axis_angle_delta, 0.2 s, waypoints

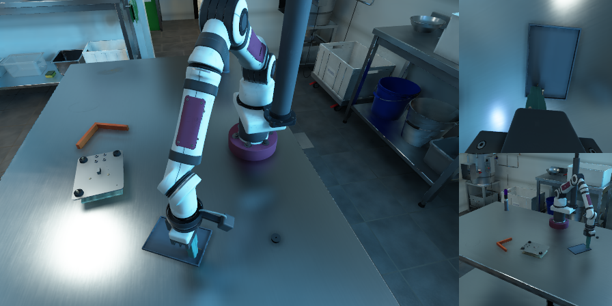R 245 364 22, 1 0 -100, -48 -87 0, 0. Camera 218 646 588, -15 -72 -68, -98 20 0

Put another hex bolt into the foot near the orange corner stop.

position: 0.5 -0.6 -0.1; rotation: -0.70 -0.09 -0.71 0.2
